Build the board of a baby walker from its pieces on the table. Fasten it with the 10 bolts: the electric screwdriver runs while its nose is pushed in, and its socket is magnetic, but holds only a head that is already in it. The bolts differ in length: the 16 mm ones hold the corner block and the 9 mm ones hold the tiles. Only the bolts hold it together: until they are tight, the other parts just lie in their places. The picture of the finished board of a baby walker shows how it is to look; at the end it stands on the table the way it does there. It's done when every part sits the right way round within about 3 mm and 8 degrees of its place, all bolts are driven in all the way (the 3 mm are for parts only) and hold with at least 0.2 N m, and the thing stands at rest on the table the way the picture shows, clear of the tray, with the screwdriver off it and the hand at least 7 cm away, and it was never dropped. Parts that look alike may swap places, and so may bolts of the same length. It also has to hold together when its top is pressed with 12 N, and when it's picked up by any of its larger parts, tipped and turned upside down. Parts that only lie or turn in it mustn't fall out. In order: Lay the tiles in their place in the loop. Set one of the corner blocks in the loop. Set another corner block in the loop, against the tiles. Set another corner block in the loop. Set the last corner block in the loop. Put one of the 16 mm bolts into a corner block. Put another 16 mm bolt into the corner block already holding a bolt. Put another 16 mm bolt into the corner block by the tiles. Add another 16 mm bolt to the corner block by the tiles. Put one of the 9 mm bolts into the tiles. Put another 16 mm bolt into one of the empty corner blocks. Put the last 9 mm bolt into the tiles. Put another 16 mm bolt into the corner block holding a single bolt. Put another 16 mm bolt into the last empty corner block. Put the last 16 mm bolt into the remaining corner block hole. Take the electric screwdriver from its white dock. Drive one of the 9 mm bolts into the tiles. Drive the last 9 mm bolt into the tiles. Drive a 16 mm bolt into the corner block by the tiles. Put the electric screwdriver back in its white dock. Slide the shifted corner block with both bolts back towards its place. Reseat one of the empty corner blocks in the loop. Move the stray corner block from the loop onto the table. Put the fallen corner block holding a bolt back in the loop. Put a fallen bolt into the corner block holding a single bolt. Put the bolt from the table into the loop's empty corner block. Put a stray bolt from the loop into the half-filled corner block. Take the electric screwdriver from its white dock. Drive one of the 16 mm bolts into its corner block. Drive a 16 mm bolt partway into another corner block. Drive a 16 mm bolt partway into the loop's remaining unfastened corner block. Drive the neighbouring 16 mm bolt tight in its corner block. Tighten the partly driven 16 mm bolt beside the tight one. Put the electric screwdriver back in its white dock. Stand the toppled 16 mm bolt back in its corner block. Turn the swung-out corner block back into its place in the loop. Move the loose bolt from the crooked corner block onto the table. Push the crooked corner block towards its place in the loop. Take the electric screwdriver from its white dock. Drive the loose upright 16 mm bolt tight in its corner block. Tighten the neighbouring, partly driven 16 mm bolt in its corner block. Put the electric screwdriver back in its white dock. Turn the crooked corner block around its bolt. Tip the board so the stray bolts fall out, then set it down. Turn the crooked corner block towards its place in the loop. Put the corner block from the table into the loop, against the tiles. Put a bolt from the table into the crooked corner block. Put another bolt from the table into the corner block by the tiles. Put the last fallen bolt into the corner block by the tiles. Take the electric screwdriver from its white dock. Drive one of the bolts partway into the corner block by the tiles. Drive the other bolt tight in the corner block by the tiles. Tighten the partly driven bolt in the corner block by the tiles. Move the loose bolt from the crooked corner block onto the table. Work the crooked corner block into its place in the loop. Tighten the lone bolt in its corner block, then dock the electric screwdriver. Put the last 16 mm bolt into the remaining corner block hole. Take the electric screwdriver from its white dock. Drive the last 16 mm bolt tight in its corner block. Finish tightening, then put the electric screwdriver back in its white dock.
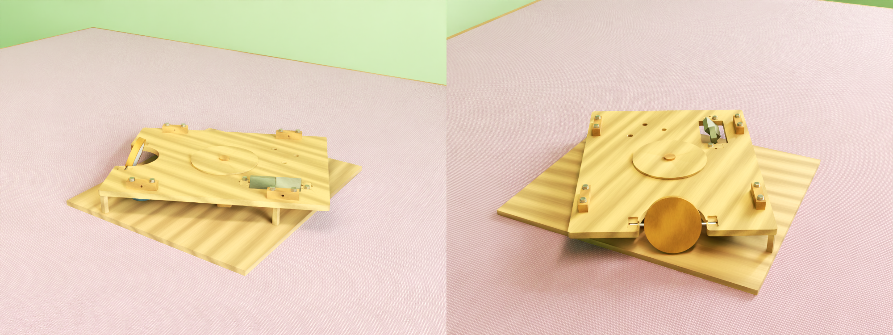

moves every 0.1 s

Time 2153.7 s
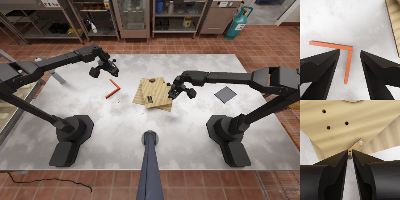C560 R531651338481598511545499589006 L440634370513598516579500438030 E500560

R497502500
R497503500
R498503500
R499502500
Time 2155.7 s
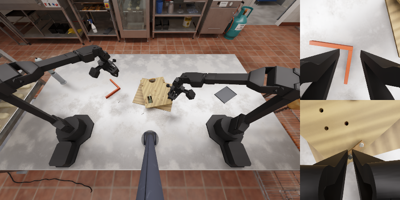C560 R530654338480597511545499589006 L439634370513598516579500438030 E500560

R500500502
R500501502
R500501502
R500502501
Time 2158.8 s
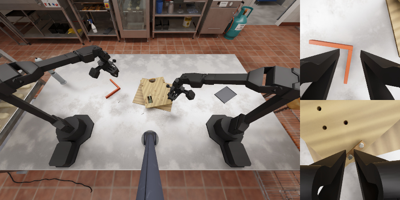C560 R531655338480597511545499589011 L439635369513598516579499439030 E500560

L509507479499498499482
R496487503502500503500 L512512468498497500500
R494479504 L513517460497496500500
R496469507502501504500 L512521454496495501500
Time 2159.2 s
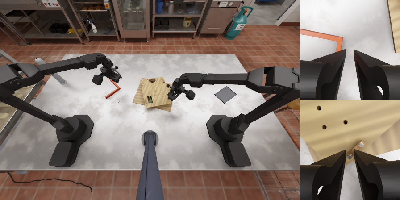C560 R531654338481598510545499589011 L443642359510599511582498443012 E500560

R499457512503503504519 L510525451496496502500
R507453523503506504500 L507529452496496503500
R517455536503510503500 L504532455496496504500
R525461548503513503500 L501532464496497504500
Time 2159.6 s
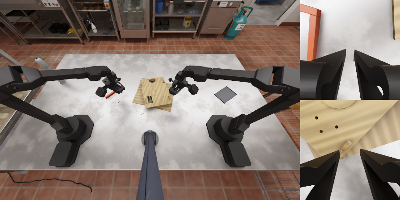C560 R534645344481597512550499586030 L445653343505600505585498448012 E500560

R531464554503515503500 L499530474497498503500
R534466555504516503500 L498526484
R535467552504516502500 L499520492500499500500
R535468547504515502500 L500513497
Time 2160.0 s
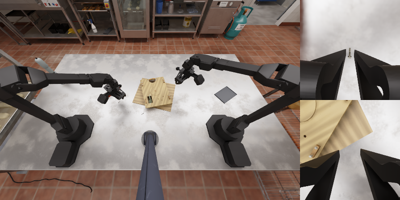C560 R546639361484597516565498576030 L444661338502600502586499449012 E500560

R533470540503513502500
R527474532503511502500
R520478523503508502500
R512482514
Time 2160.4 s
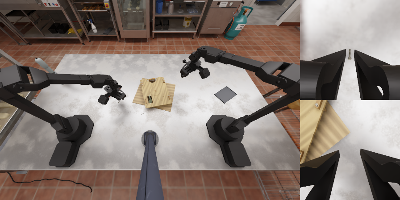C560 R555634370486597518573498568030 L444663338503600502586499449012 E500560

hold
hold
hold
R498486504
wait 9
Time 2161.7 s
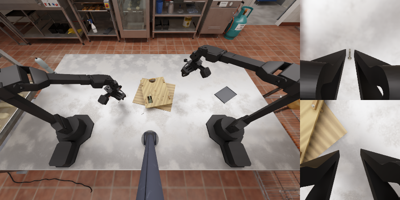C560 R556634371486597519574498567030 L444663338503600502586499449012 E500560

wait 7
L501498501501498499500
L501498501501495499500
L501497501501492498500
L500497501501493498500
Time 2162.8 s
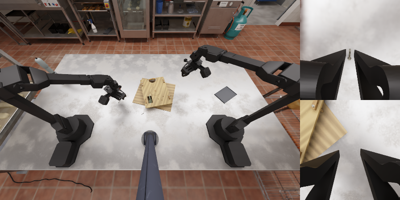C560 R556634371486597519574498567030 L444663337503600502589499454012 E500560

L500498501501494499500
L500499501
L500500501500498499500
L500503501
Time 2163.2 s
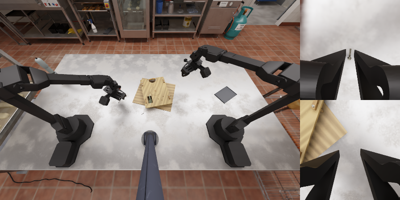C560 R556634371486597519574498567030 L443663337503600502591499458012 E500560

L500504501
L500506501
L500505501
L500505501
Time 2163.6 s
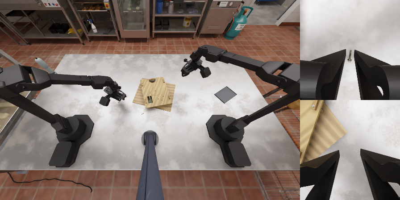C560 R556634371486597519574498567030 L443665337503600502590498457012 E500560

L500504501
L500504501
L500503501
L501503501
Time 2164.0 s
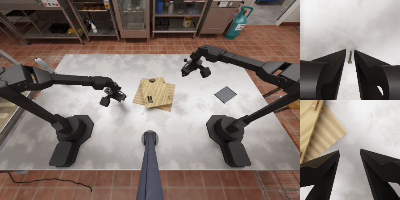C560 R556634371486597519574498567030 L443667337503600502590498457012 E500560

L501502501
hold
hold
L501500501500500500488
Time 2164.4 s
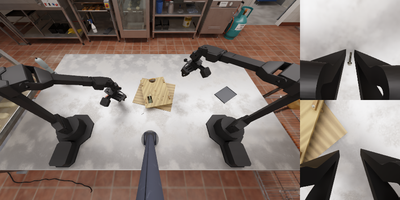C560 R556634371486597519574498567030 L443667337503600502590498457012 E500560

hold
hold
hold
hold
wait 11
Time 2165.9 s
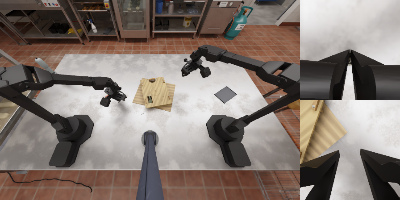C560 R556634371486597519574498567030 L443667337503600502590498457002 E500560

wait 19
L500499502
L502491502501500499500
L504480503502500498500
L507468503501497496500
L513457505499494493500
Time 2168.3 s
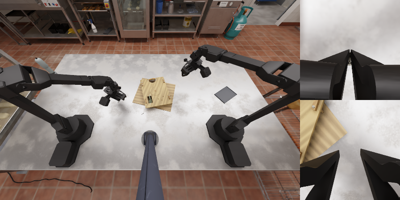C560 R556633371486597519574498567030 L443664337503600501591498458002 E500560

L520461504495489491500
L525472503491485491500
L529482504489482490500
L532489505488481489500
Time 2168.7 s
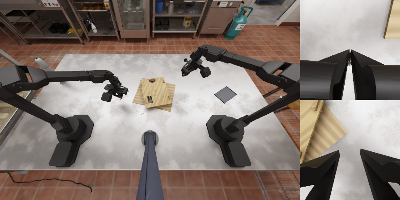C560 R556633371486597519574498567030 L450657337512599492596487474002 E500560

L533493506488481489500
L533492508488481488500
L533491509488482488500
L533491510488482488500
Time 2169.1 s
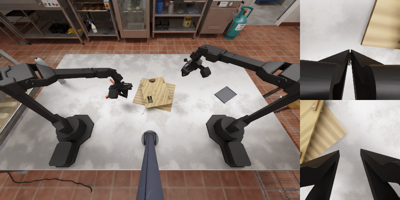C560 R556633371486597519574498567030 L460656338525595482596474496002 E500560

R494490504503499501500 L533490511487482488500
R488492506504497501500 L534489512487481488500
R478491509506493501500 L534488514487482488500
R468490511507490501485 L534487515487482488500
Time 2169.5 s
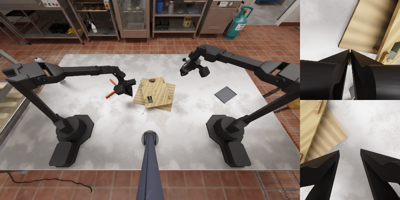C560 R553633372486597520572496570030 L469654341540588475591464520002 E500560

R457486513510486501500 L533486517487482488500
R447483514511483501500 L532485519487482487500
R439482511513482501500 L532483521487482487500
R435481507513481501500 L532482523487483487500
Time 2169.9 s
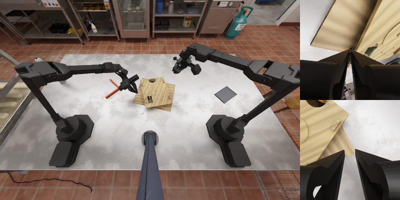C560 R538631375482595527558488580015 L478652346555578472580459543002 E500560

R433481503514481502500 L531481525487483487500
R434481500513481502500 L529481526487483487500
R435482498513482502500 L527480527487483486500
R436483495513483502500 L526479529486483486500
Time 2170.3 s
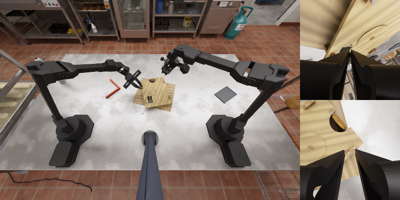C560 R518628374476591534540478589015 L487648353570566472565458563002 E500560

R438485494513484503500 L524478530486484486500
R441488493512485503500 L523477531486484486500
R451494496510488503500 L521477532487484486500
R463498500507491503500 L519476533487484486500
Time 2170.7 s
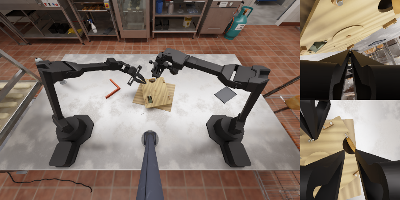C560 R501628371470587539526469591015 L493644362582552476547462580002 E500560

R476500505 L516476532488485486500
R486500508 L513477531490487487500
R493497508 L510478528492489488500
L509480525493491490500
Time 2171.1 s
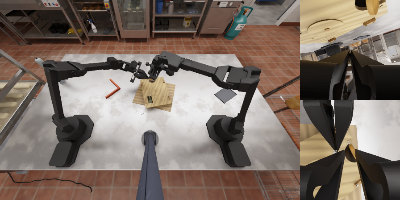C560 R497632372468587539523467592015 L497640371590539483531468589002 E500560

R497490505 L507482520495493491500
L506484517496495493500
L505486513498496494500
hold
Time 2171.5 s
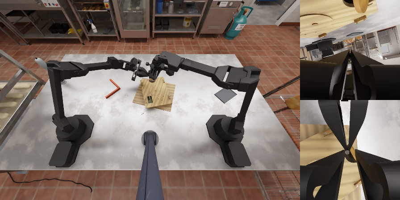C560 R497632372468586539523467592015 L498638375593533486525471593002 E500560

hold
hold
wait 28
R497491503
R495491502
